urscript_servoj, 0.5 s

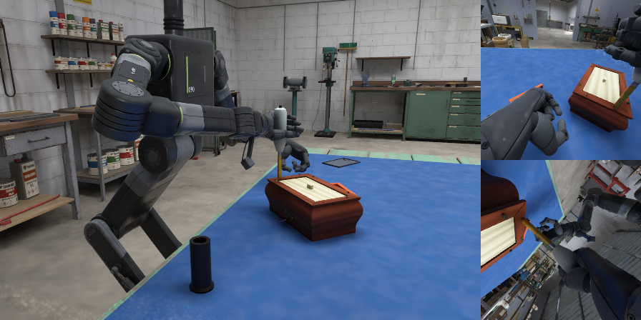R joints 58 60 -82 124 -45 4 13, 420 -49 231, 85 53 -8, -53 83 -18, 0, tips 18 67 115, 21 78 126, 5 43 122, -12 59 120, -28 65 109. L joints 4 31 -29 122 30 -53 55, 382 57 79, 0 -67 -75, -100 0 0, 1, tips 18 -35 106, 18 -59 108, 7 -43 74, -10 -41 66, -21 -39 60. Torso joints 313. Base. Camera 622 -1065 401, -34 91 -24, 94 35 -1
servoj([1.0039, 1.0484, -1.4352, 2.1665, -0.7827, 0.0713, 0.2186]) # right
rq_move(255) # right
set_thumb([0.018, 0.067, 0.115]) # right
set_index([0.021, 0.078, 0.126]) # right
set_middle([0.005, 0.043, 0.122]) # right
set_ring([-0.012, 0.059, 0.120]) # right
set_little([-0.028, 0.065, 0.109]) # right
servoj([0.0679, 0.5359, -0.5034, 2.1312, 0.5297, -0.9191, 0.9524]) # left
rq_move(252) # left
set_thumb([0.018, -0.035, 0.106]) # left
set_index([0.018, -0.059, 0.108]) # left
set_middle([0.007, -0.043, 0.074]) # left
set_ring([-0.010, -0.041, 0.066]) # left
set_little([-0.021, -0.039, 0.060]) # left
set_torso([0.313])
set_base([0.000, 0.000, 0.0000])

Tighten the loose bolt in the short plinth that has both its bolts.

servoj([1.0731, 1.0609, -1.4815, 2.1915, -0.7754, 0.0500, 0.2441]) # right
set_thumb([0.020, 0.085, 0.103]) # right
set_index([0.020, 0.073, 0.126]) # right
set_middle([0.005, 0.035, 0.118]) # right
set_ring([-0.012, 0.060, 0.120]) # right
set_thumb([0.017, -0.035, 0.107]) # left
set_middle([0.007, -0.043, 0.073]) # left
set_ring([-0.010, -0.040, 0.065]) # left
set_base([0.000, 0.000, -0.0001])
